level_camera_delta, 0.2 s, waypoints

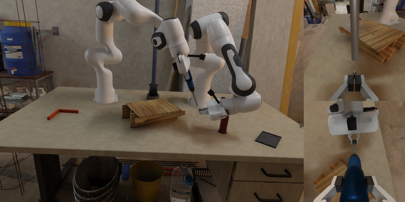R 188 200 969, 39 92 -6, -25 4 -97, 37. L 277 385 953, -94 31 16, 17 0 98, 2. Camera 515, 2 33 94, 100 -5 0

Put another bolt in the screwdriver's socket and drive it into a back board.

R502501500499500499490 L500500500500500500498
